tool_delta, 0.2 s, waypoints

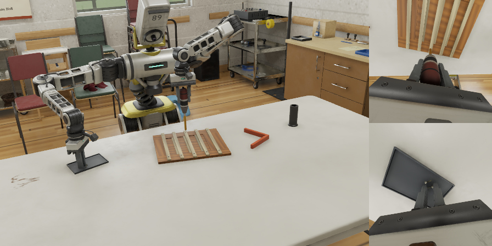R -461 719 1298, 0 100 0, -13 0 -99, 15. L -31 551 1556, 1 100 0, -99 1 -14, 36. Base. Camera 734, -2 39 92, 100 5 0

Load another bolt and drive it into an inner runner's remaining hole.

R500500502500500500485 L500500501500500500464 B500500500
